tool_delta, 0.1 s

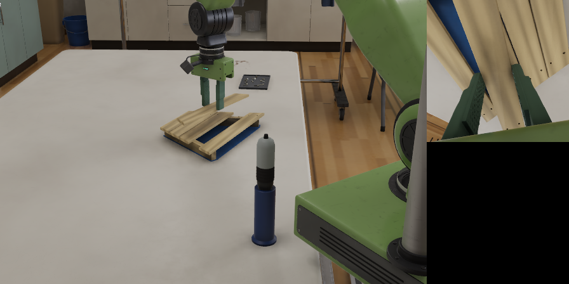R -11 543 1505, 0 100 0, -78 0 63, 38. Base. Camera 1381, -1 39 92, 100 2 0

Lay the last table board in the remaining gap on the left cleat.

R511477511500500486494
